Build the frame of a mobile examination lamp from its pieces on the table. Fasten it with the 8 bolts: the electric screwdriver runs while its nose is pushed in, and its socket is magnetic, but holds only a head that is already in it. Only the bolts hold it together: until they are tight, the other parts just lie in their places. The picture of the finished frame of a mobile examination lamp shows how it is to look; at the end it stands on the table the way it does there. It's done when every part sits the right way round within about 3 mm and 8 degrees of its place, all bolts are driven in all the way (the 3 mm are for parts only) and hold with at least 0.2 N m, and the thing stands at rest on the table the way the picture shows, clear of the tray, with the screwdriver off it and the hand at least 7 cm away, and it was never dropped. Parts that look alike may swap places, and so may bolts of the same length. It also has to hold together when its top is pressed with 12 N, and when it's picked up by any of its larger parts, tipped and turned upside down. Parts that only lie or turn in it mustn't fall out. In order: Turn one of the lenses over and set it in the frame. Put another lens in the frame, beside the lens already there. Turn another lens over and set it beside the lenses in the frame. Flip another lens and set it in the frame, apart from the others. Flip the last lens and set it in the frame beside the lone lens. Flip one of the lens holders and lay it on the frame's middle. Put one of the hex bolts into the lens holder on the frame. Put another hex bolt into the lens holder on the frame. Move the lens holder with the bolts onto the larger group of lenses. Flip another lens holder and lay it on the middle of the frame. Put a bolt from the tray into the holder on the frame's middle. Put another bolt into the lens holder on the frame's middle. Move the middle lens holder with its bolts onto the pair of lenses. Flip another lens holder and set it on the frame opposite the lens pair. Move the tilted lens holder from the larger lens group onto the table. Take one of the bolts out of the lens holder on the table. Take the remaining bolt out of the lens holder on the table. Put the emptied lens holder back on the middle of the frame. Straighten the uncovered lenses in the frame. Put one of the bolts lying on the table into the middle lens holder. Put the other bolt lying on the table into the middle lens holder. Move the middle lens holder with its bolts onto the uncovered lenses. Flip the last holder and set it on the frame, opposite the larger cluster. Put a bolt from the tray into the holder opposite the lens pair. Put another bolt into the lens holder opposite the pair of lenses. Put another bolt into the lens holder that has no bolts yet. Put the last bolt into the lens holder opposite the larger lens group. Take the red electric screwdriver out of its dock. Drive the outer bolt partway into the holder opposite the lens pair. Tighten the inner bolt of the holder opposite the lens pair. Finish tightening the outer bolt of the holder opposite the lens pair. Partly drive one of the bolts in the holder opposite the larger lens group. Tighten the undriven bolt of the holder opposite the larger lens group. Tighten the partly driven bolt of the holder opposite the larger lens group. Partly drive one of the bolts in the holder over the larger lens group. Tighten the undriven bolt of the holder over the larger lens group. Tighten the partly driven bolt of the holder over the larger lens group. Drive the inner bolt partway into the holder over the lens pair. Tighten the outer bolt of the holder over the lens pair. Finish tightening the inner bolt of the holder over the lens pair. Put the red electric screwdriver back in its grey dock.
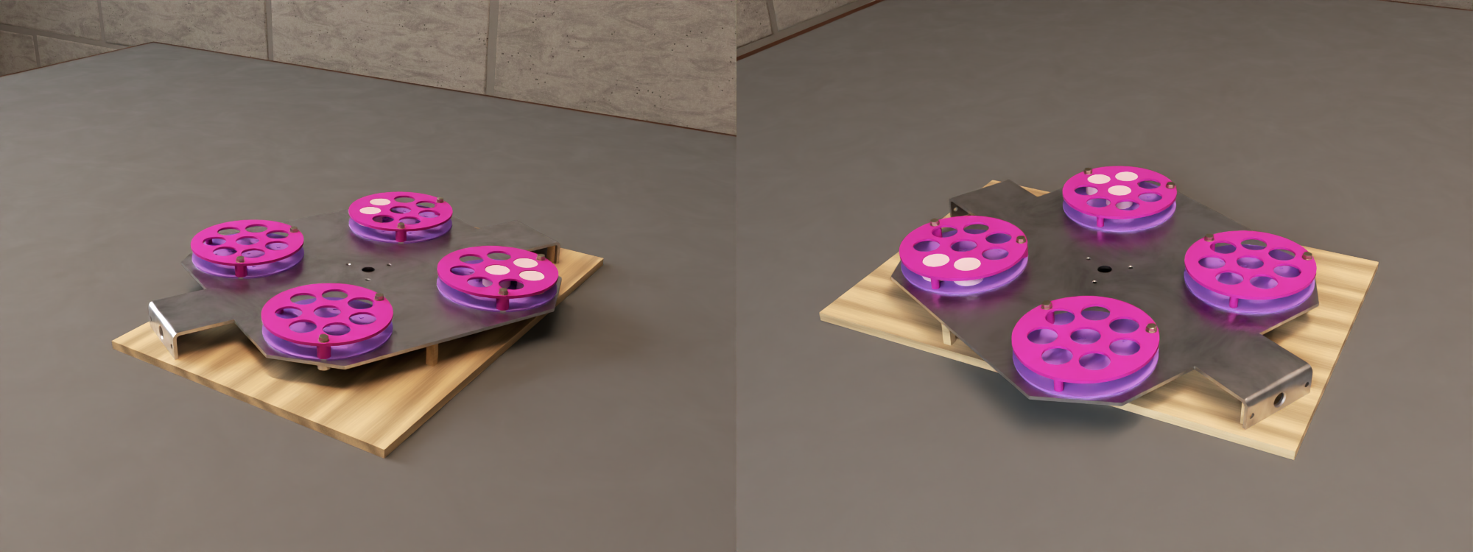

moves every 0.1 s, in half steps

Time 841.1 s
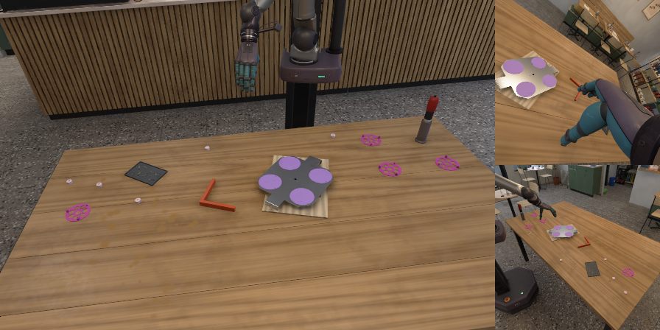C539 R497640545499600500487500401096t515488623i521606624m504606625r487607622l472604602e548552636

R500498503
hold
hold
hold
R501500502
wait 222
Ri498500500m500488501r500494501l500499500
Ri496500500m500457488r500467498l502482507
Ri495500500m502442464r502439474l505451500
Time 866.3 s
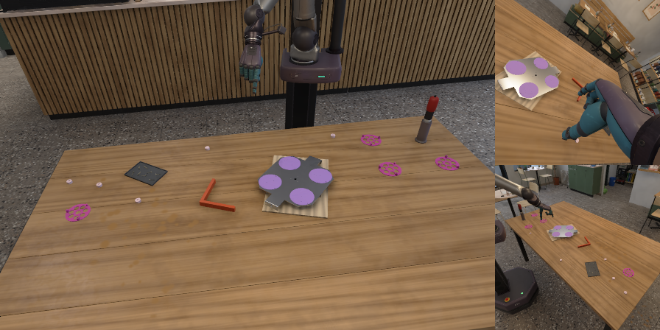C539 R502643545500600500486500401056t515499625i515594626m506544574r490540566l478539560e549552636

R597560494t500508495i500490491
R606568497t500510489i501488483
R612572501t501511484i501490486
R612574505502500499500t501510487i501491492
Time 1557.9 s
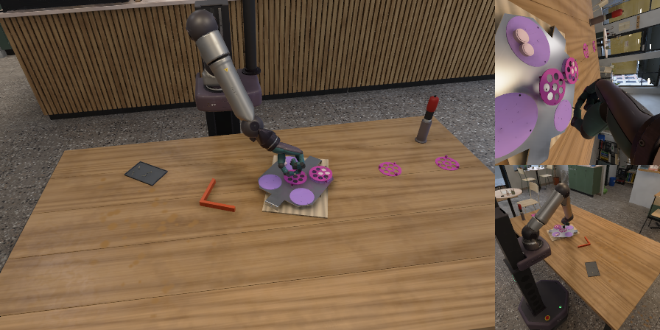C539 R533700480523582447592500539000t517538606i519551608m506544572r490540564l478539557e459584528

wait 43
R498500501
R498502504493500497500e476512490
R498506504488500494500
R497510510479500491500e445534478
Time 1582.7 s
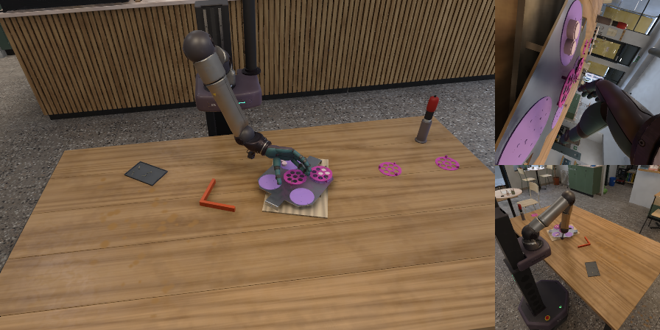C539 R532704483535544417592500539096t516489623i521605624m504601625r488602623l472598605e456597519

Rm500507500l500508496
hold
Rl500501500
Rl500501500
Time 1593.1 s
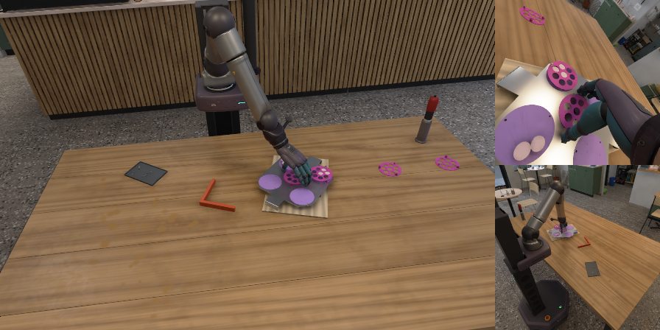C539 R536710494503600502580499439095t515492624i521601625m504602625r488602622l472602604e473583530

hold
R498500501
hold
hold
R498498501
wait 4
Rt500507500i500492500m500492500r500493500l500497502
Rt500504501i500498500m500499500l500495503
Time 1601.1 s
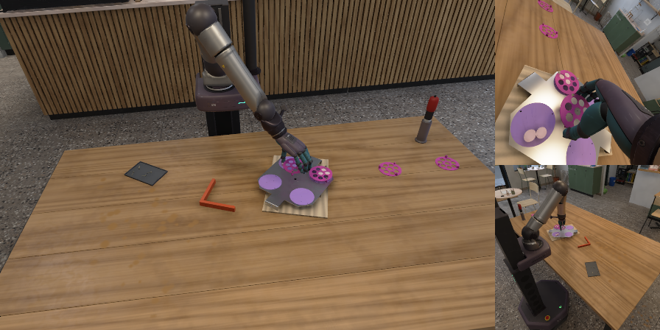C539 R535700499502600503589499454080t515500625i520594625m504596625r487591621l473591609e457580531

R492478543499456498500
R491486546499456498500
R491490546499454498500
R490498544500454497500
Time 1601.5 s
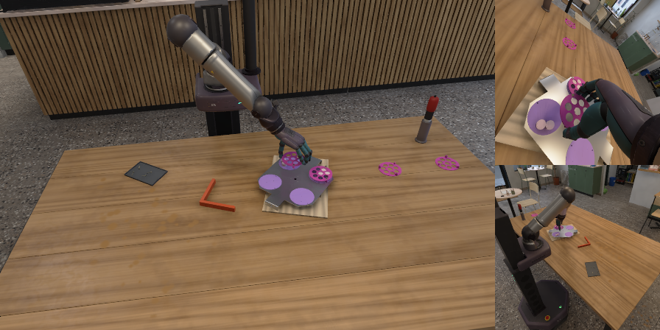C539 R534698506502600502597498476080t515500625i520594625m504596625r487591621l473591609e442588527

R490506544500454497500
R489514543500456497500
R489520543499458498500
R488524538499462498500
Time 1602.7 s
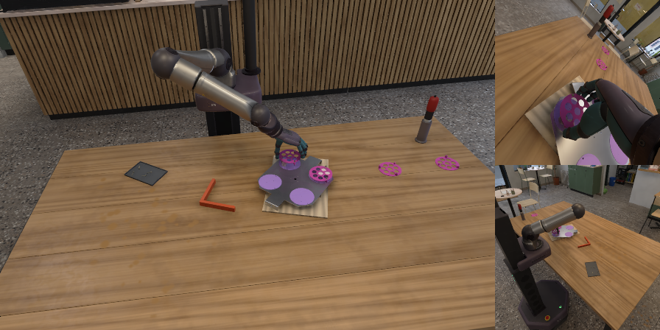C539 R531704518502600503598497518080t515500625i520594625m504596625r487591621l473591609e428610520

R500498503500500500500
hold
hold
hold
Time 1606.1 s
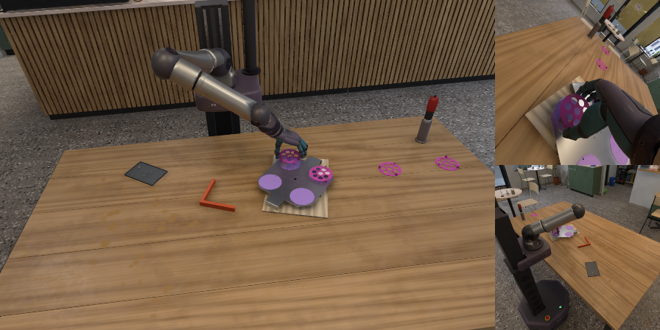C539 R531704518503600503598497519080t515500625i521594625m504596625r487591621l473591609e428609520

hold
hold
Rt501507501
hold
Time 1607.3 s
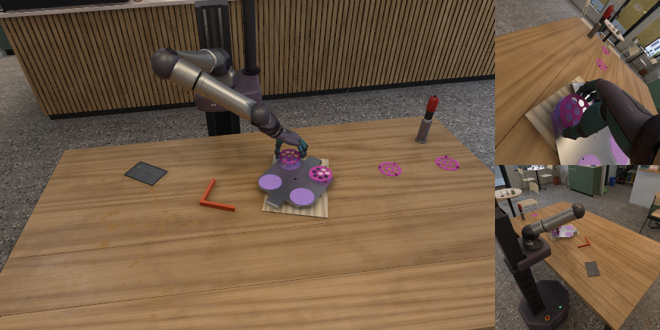C539 R531704518503600503598497519080t516500625i521594625m504596625r487591621l473591609e428610520

R500512503t499507501
R500516503498498497500
R500516503
R498512501t500508500
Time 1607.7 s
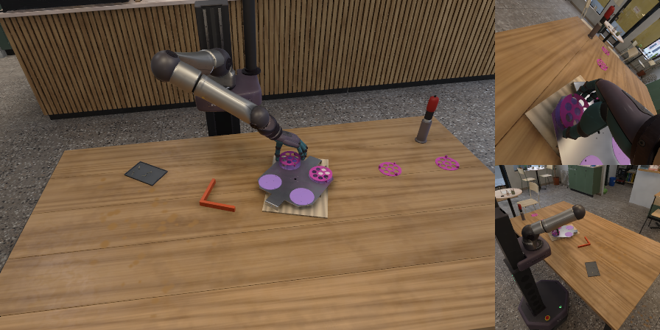C539 R531707518504600502598495519080t515500625i521594625m504596625r487591621l473591609e427611519

R498508501
hold
hold
hold
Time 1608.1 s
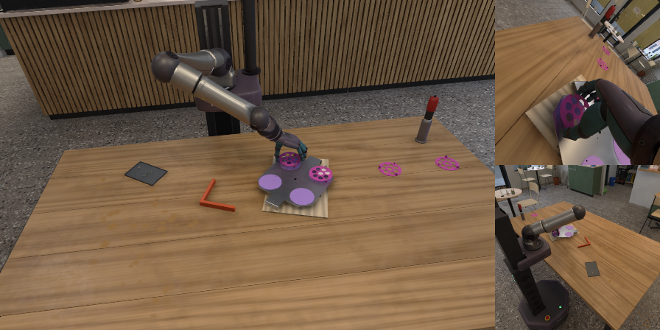C539 R531708518504600502598495519080t515500625i521594625m504596625r487591621l473591609e428612519

hold
hold
hold
Rm501497500
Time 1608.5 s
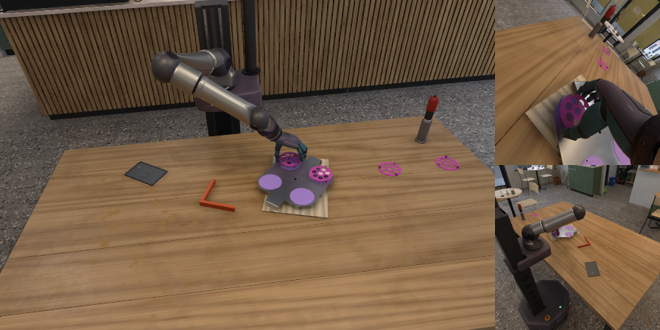C539 R531708518504600502598495519080t515500625i521594625m504596625r487591621l473591609e428612519

hold
hold
Rt500507501
Rm500497500
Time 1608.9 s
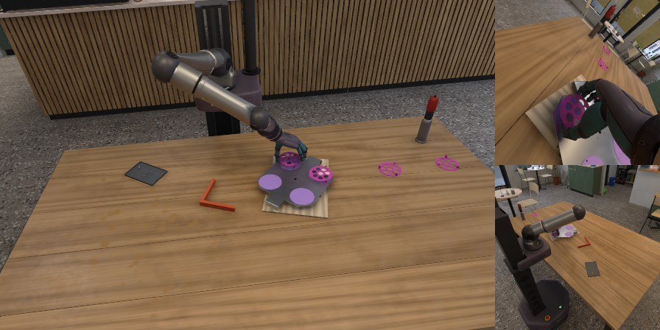C539 R531708518504600502598495519080t515500625i521594625m505596625r487591621l473591609e428612519

hold
hold
hold
hold
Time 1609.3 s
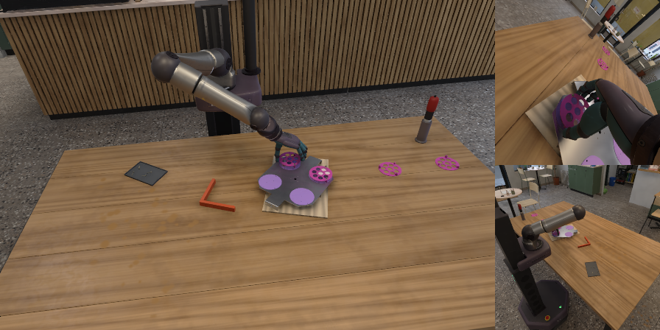C539 R531708518504600502598495519080t515500625i521594625m504596625r487591621l473591609e428612519

hold
hold
hold
hold
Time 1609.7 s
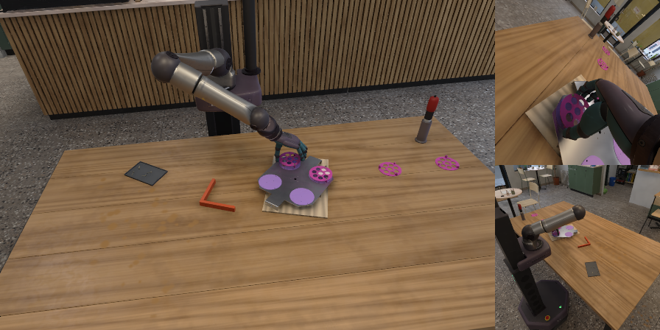C539 R531708518504600502598495519080t515500625i521594625m504596625r487591621l473591609e428612519

hold
hold
hold
hold
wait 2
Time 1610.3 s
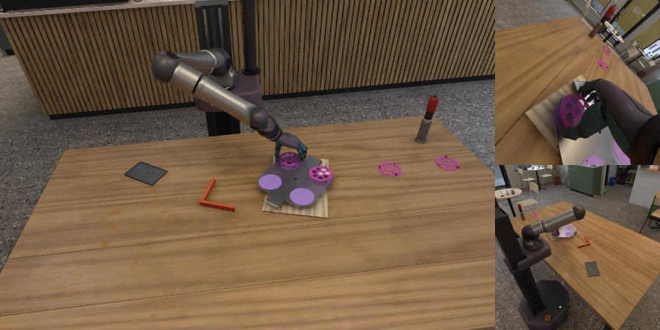C539 R531708518504600502598495519080t515500625i521594625m504596625r487591621l473591609e428612519

hold
hold
Ri499496501
hold
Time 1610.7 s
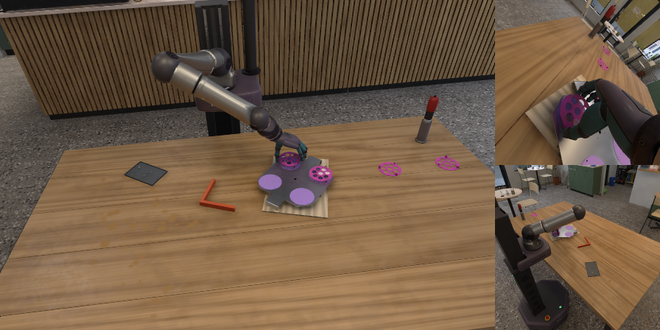C539 R531708518504600502598495519080t515500625i521594625m504596625r487591621l473591609e428612519

hold
hold
hold
hold
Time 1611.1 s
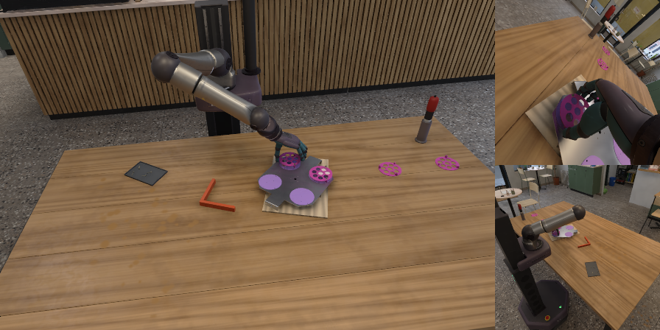C539 R531708518504600502598495519080t515500625i520594626m504596625r487591621l473591609e428612519

hold
hold
hold
hold
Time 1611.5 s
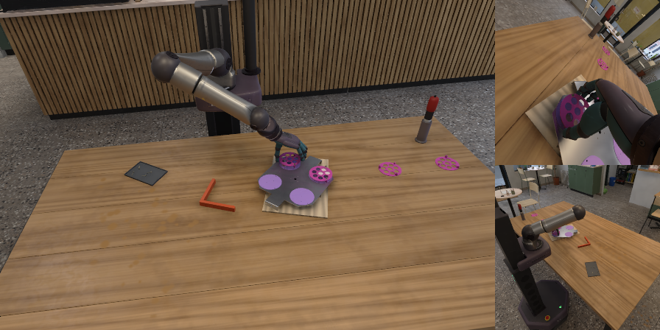C539 R531708518504600502598495519080t515500625i520594626m504596625r487591621l473591609e428612519

Rm499497500
hold
Rm500497500
hold
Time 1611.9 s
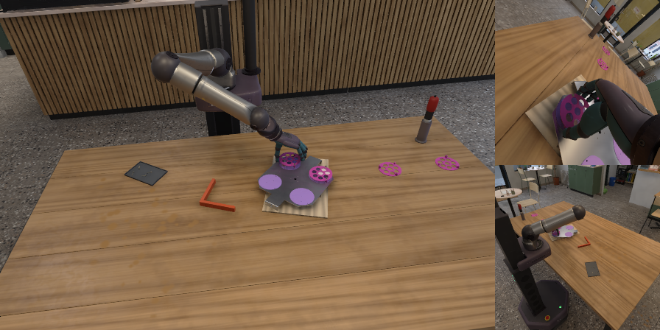C539 R531708518504600502598495519080t515500625i520594626m503596625r487591621l473591609e428612519

R500500503497502500500
R500500503496502501500
R500500503493502500500
R500498503493502500500
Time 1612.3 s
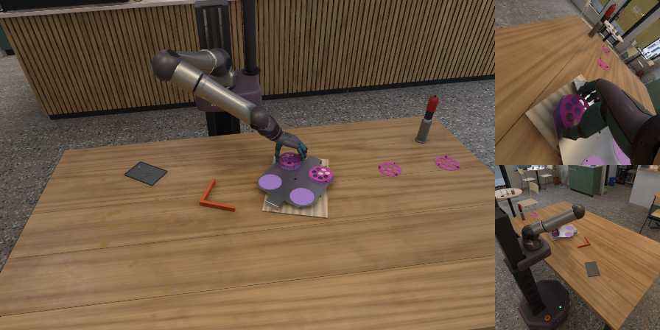C539 R532708518504600500598496519080t515500625i520594626m504596625r487591621l473591609e429610519

R500498503493502500500
hold
hold
hold
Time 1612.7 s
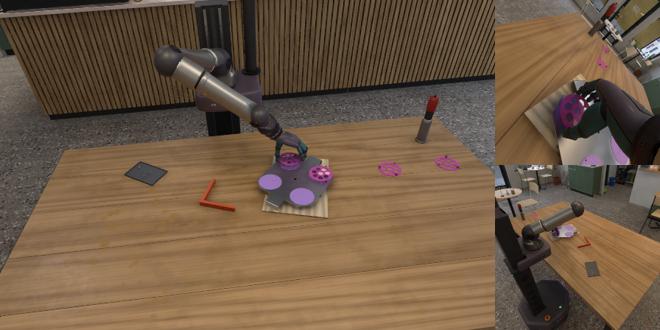C539 R532708518504600497598497518080t515500625i520594626m504596625r487591621l473591609e430607520

hold
hold
hold
hold
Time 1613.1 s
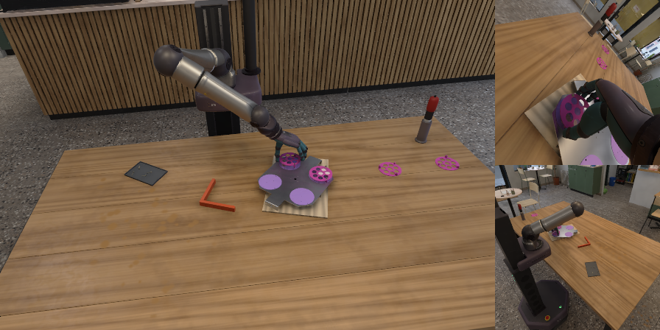C539 R532708518504600497598497518080t515500625i520594626m504596625r487591621l473591609e430607520

hold
hold
hold
hold
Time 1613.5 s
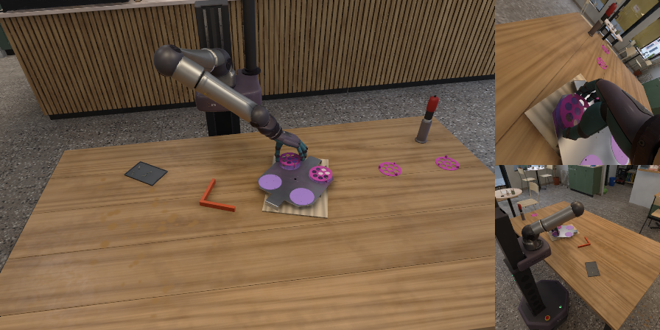C539 R532708518504600497598497518080t515500625i520594626m504596625r487591621l473591609e430607520

R498504501e497510500
R498512501
R498518501e497524500
R498514501
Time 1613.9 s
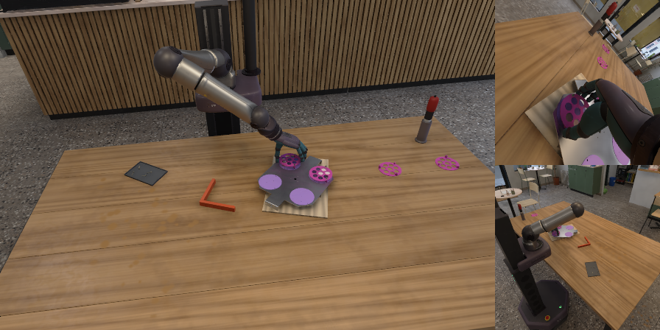C539 R532709518504600497598497518080t515500625i520594626m504596625r487591621l473591609e430609519

hold
Ri500497500
hold
hold
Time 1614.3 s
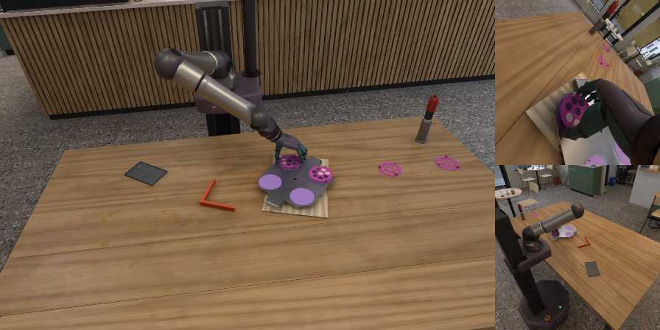C539 R532710518504600497598497518080t515500625i521594625m504596625r487591621l473591609e430610520

hold
hold
hold
hold
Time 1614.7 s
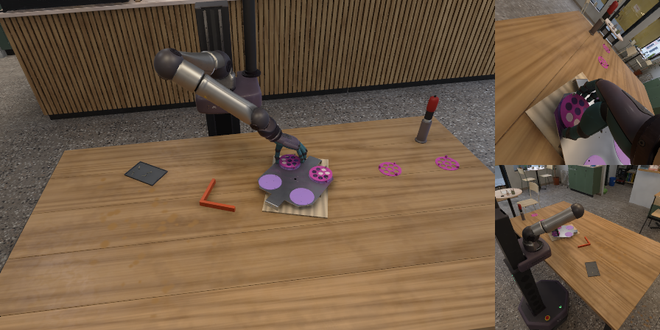C539 R532711518504600497598497518080t515500625i521594625m504596625r487591621l473591609e430610520

hold
hold
hold
Rt500504500i500498500m500498500
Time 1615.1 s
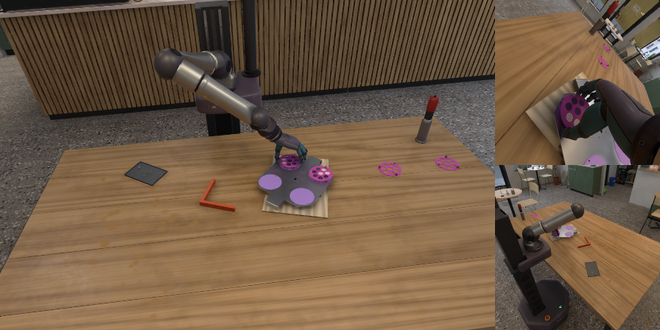C539 R532711518504600497598497518080t515500625i521594625m504596625r487591621l473591609e430610520

Rt500501500i500499500m500499500
Rt500498500i500502500m500502500r500502500l500502499
Rt500496500i500504500m500504500r500504500l500504499
Rt500493500i500508500m500508500r500511500l500507497
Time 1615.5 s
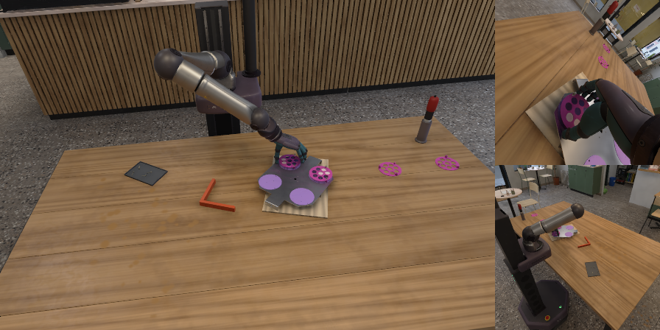C539 R531711518504600497598497518085t515497625i521596625m504598625r487593621l473591608e430610520

Ri500504500m500506500r500511500l500508497
Ri500503500m500503500l499508496
Rt500499500
Rt500499500
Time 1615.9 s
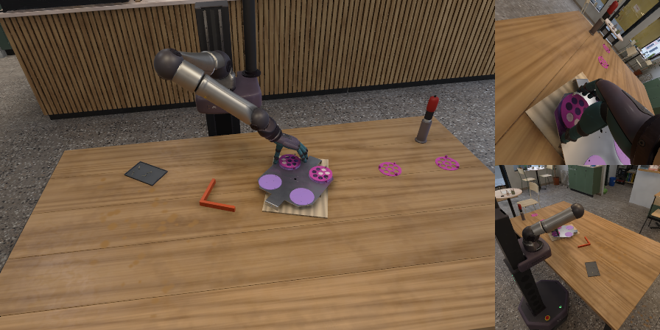C539 R532711518504600497598497518096t515491624i521603625m504603625r487603622l472599605e430610520

hold
hold
hold
hold
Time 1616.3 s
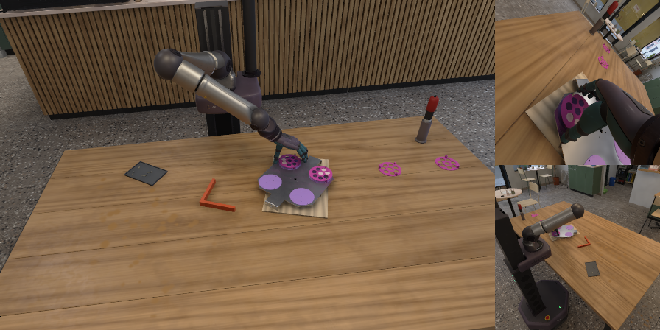C539 R532711518504600497598497518096t515491624i521603625m504603625r487604622l472599605e430610520

hold
hold
hold
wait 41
R500494503
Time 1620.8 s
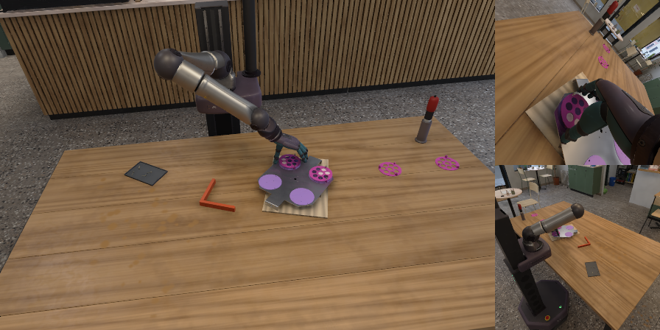C539 R532711518504600497598497518096t515491624i521603625m504603625r487604622l472599605e430610520

R500482503e500484500
R498466501e500468500
R498456501e499456498
R498458501
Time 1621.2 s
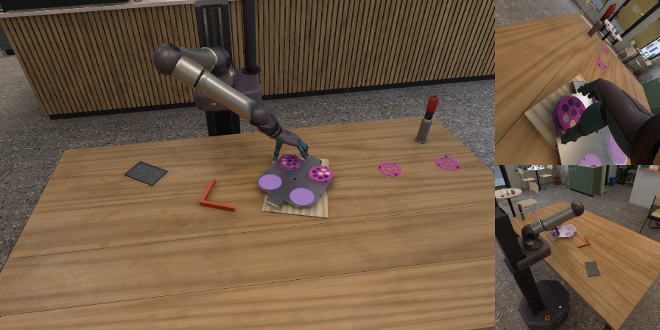C539 R531706518504600497598497518096t515491624i521603625m504603625r487604622l472599605e430606520

hold
hold
hold
hold
hold
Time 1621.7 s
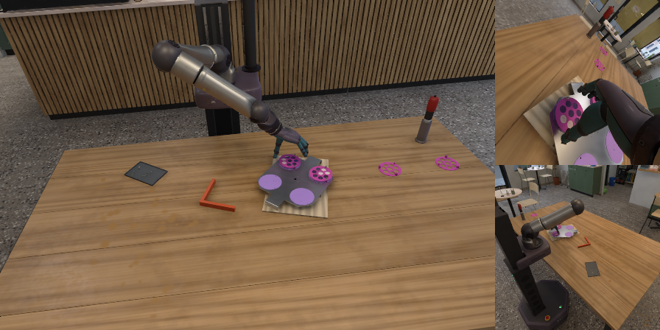C539 R531703518504600497598497518096t515491624i521603625m504603625r487604622l472599605e430603520

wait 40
R498496501
R498490501
R498484501
R500478503
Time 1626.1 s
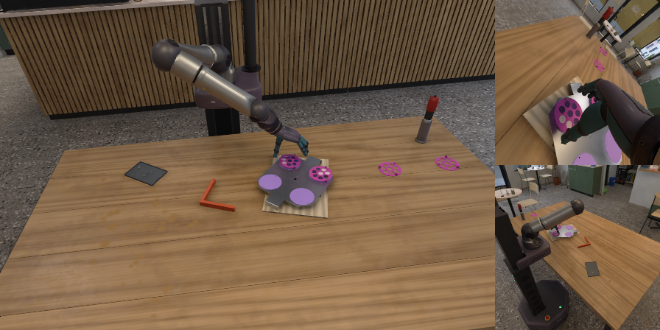C539 R531702518504600497598497518096t515491624i521603625m504603625r487604622l472599605e429603520

R500476503
R500478503
R498480501
hold
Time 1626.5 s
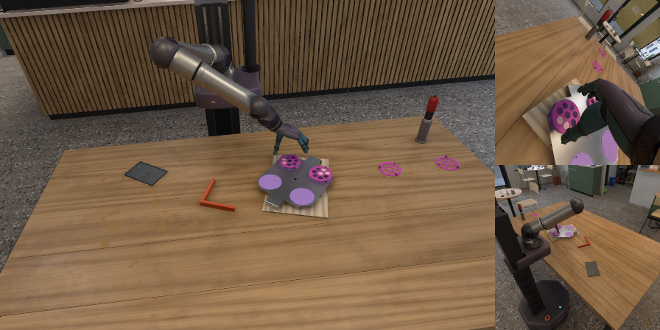C539 R532699518504600497598497518096t515491624i521603625m504603625r487604622l472599605e429601521

hold
hold
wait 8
B500504500
B500512500
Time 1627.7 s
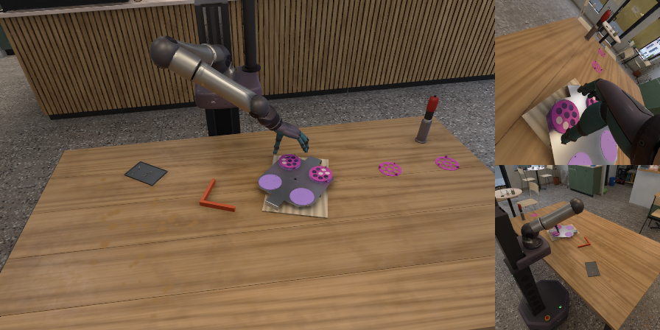C539 R532698518504600497598497518096t515491624i521603625m504603625r487604622l472599605e429601522

B500523500
B500533500
B500543500
B500550500
